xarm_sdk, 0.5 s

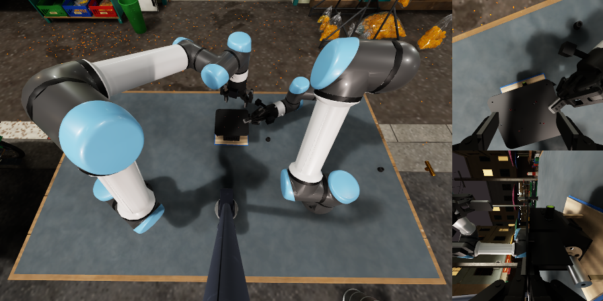R 411 -105 113, -41 91 0, 0 0 -100, 2. L 452 -40 201, 0 -1 -100, -34 -94 1, 83. Camera -99 1 842, 43 0 -90, 1 -100 0
right.set_servo_cartesian([410.8, -104.5, 112.6, -90.1, -0.2, 24.1])
right.set_gripper_position(16)
left.set_servo_cartesian([451.7, -40.5, 200.7, 179.5, -0.4, -19.9])
left.set_gripper_position(823)

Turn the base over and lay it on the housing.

right.set_servo_cartesian([411.8, -104.5, 110.5, -89.5, -0.4, 24.0])
right.set_gripper_position(2)
